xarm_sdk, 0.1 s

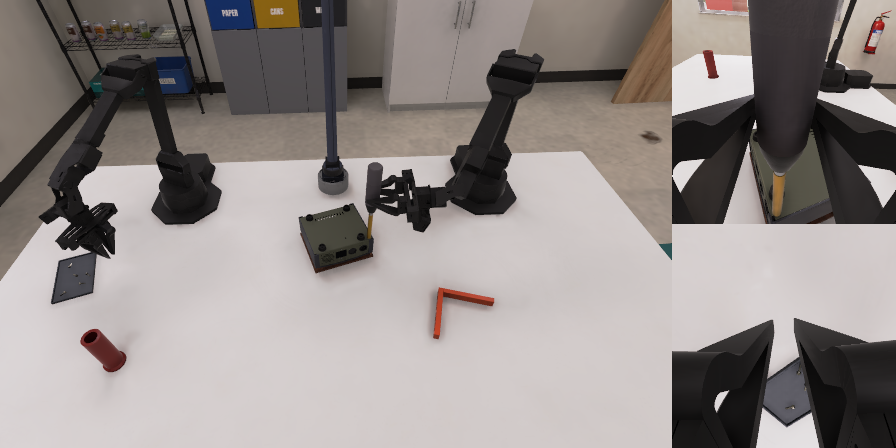R 345 -573 90, 13 8 -99, 96 -25 10, 14. L 303 91 213, -5 -99 -9, -100 5 0, 35. Camera 974 6 810, -70 0 -71, 2 100 -2
right.set_servo_cartesian([344.9, -573.4, 90.1, 174.2, -6.3, 76.0])
right.set_gripper_position(180)
left.set_servo_cartesian([303.3, 90.7, 213.4, -177.1, -84.6, -96.0])
left.set_gripper_position(445)

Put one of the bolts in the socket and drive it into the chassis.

right.set_servo_cartesian([346.1, -620.0, 82.5, 175.9, -4.0, 73.9])
right.set_gripper_position(175)
left.set_servo_cartesian([303.4, 90.7, 213.5, -178.5, -84.7, -94.6])
left.set_gripper_position(316)
